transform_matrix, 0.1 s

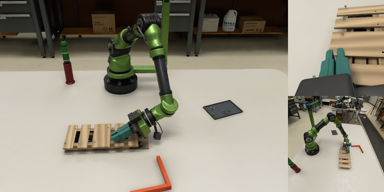R 451 4 61, 24 -88 -42, -97 -26 0, 6. Camera 1177 86 723, -83 2 -56, 3 100 0
matrix: 0.108 -0.966 0.236 0.451 -0.407 -0.259 -0.876 0.004 0.907 -0.001 -0.421 0.061; gripper: 0.006

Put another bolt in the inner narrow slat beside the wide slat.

matrix: 0.108 -0.966 0.236 0.451 -0.407 -0.259 -0.876 0.005 0.907 -0.001 -0.421 0.061; gripper: 0.011
